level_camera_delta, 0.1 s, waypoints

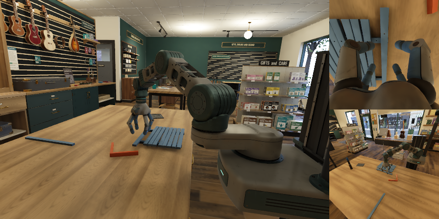R -125 330 955, 1 100 0, -58 0 82, 78, tips 0 -46 158, 51 0 158, 0 50 158, -50 0 158. Base. Camera 398, 1 21 98, 100 -4 0

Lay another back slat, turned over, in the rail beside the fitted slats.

R500505503500499500482t500506499i487500499m500487499r513500499 B500500500
